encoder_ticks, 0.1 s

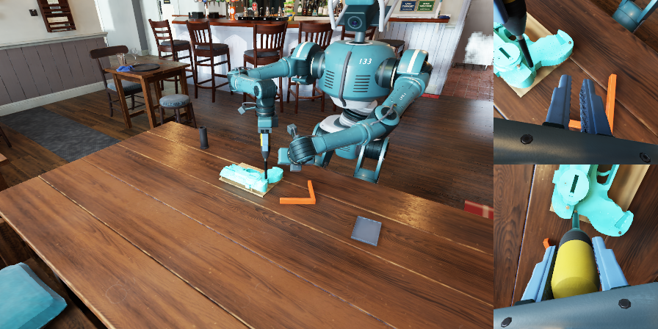R joints 80 36 -77 97 -96 97 118, 474 -148 960, -1 1 -100, -85 -52 0, 37. L joints 73 -1 -65 32 -73 106 70, 488 -30 932, -61 -47 -64, -57 82 -5, 12. Torso joints 395. Base. Camera 1279 373 1443, -69 -52 -51, -59 80 -3
2962,2463,1167,3156,954,3152,3392,37,2874,2031,1309,2414,1219,3250,2843,12,395,0,0,2048

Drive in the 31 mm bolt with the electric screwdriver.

2894,2445,1263,3156,901,3214,3384,0,2875,2032,1309,2415,1220,3250,2844,12,394,0,0,2048
